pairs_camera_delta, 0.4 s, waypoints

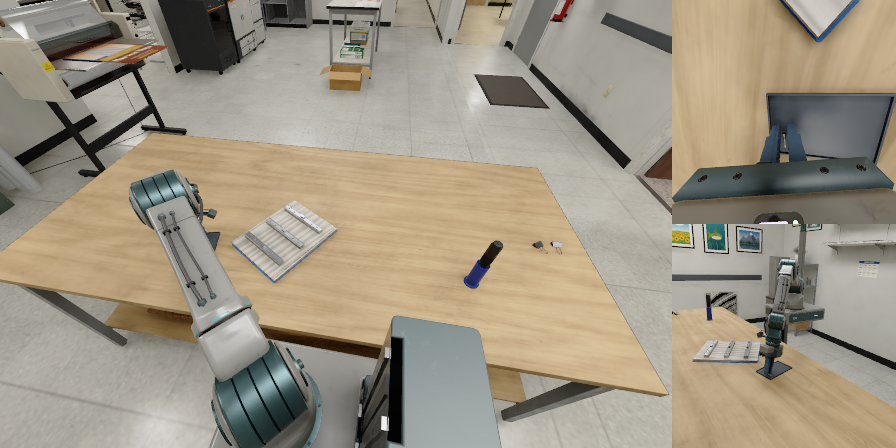R -498 43 1013, -2 52 85, 13 85 -52, 10. Base. Head -80 47. Camera 785, 0 -68 -73

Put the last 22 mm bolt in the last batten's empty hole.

position x=+0 y=-4 z=-3 rotation rx=-1.2 ry=-0.9 rz=+0.9 | base forward=+0 left=+0 turn_left=+0.0
